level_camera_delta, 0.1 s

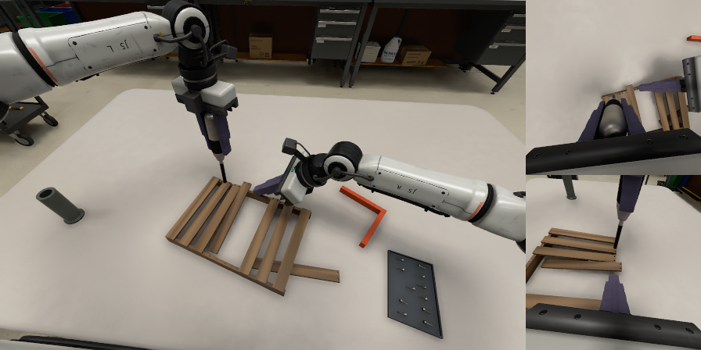R -10 470 366, -63 72 29, 41 -1 91, 0. L -111 351 415, 5 100 2, 86 -3 -50, 36. Base. Head 6 48. Camera 512, 0 74 67, 100 0 0

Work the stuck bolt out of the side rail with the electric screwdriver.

R502517498498500497500 L504496498498499496465 B500500500
